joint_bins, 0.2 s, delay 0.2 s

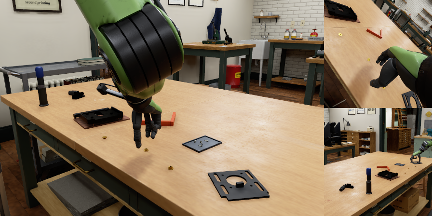R joints -32 30 113 -50 47, 308 -323 78, -1 2 -100, 91 -40 -1, 60, tips 15 9 124, 23 84 125, 6 84 125, -10 41 66. Torso joints 840. Base. Camera -420 -359 389, 96 -2 -29, -2 -100 -1

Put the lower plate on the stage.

131 123 128 126 121 160 128 128 128 128 128 128 128 128 128 128 128 128 128 128 128 108
